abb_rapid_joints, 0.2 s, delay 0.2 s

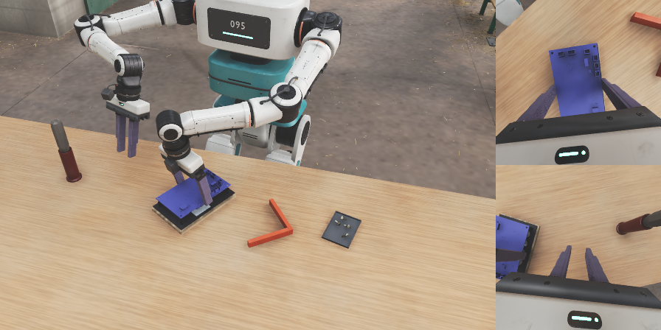R joints 79 48 -83 112 -112 87 -106, 486 -212 119, 25 -5 -97, -18 -98 0, 35. L joints 74 1 -80 55 -102 99 33, 495 20 54, -20 7 -98, 34 94 0, 112. Torso joints 340. Base. Camera 1254 525 893, -71 -31 -64, -41 91 1
T_ROB_R: MoveAbsJ [78.9,48.1,-83.2,112.0,-111.8,87.0,-106.2], vmax, fine, tool0;
T_ROB_R: g_MoveTo 35.4;
T_ROB_L: MoveAbsJ [73.7,1.1,-79.7,54.6,-102.3,98.6,33.2], vmax, fine, tool0;
T_ROB_L: g_MoveTo 112.1;
Set_torso [340.4];
Set_base [0.0,0.0,0.0];

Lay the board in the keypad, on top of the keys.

T_ROB_L: MoveAbsJ [73.0,1.2,-80.1,54.3,-102.7,97.7,32.8], vmax, fine, tool0;
T_ROB_L: g_MoveTo 101.8;
